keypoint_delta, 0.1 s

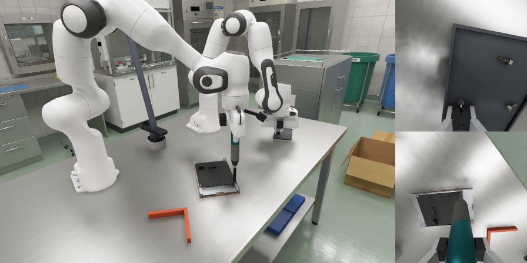R 113 361 759, 0 100 1, 2 1 -100, 31. L 427 569 1214, -1 100 0, 98 1 -22, 2. Camera 585, -2 41 91, 100 5 0

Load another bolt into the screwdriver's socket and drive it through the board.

R499500500501500469499500530 L500490500495500501504500499
